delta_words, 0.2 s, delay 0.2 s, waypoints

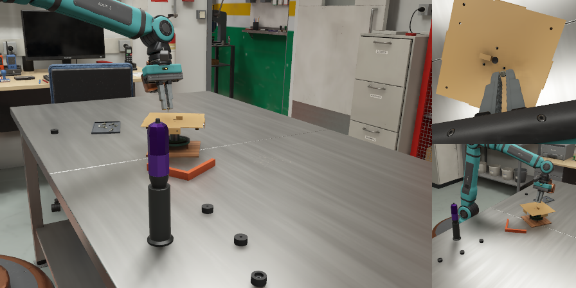R -142 267 1261, 16 95 -29, -88 0 -47, 8. Base. Camera 398, 1 29 96, 100 -2 0

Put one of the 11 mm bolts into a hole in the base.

R right 3 down 13 near 3 tipaway 0 close 8
